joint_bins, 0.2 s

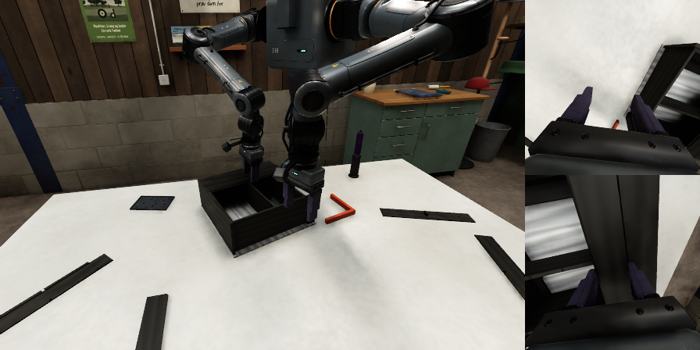R joints 82 -9 -124 91 -65 -5 21, 310 30 135, -5 -14 -99, -18 -97 14, 53. L joints 78 65 -102 105 -68 -11 -52, 411 371 205, 1 0 -100, -1 -100 0, 68. Torso joints 557. Base. Camera 822 723 581, -56 -68 -46, -77 64 -2

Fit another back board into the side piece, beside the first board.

128 129 128 130 129 126 129 183 128 128 128 128 128 128 128 185 128 128 128 128
